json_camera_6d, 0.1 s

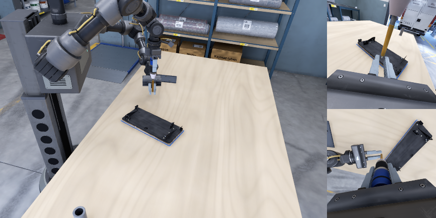R -53 -217 1234, -6 81 59, 26 58 -77, 35. L -63 -96 1336, 7 76 -65, -99 1 -10, 14. Base. Camera 1575, 6 -81 -59
{"right": {"position": [-0.053, -0.217, 1.234], "rotation": [0.965, -0.108, 0.239, 0.256, 0.582, -0.772], "gripper": 0.035}, "left": {"position": [-0.063, -0.096, 1.336], "rotation": [0.071, -0.655, -0.752, -0.995, 0.006, -0.100], "gripper": 0.014}, "base": [0.000, 0.000, 0.000]}

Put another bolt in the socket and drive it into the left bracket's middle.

{"right": {"position": [-0.053, -0.219, 1.232], "rotation": [0.965, -0.108, 0.238, 0.256, 0.582, -0.772], "gripper": 0.025}, "left": {"position": [-0.063, -0.098, 1.338], "rotation": [0.070, -0.655, -0.752, -0.995, 0.007, -0.099], "gripper": 0.014}, "base": [0.000, 0.000, 0.000]}
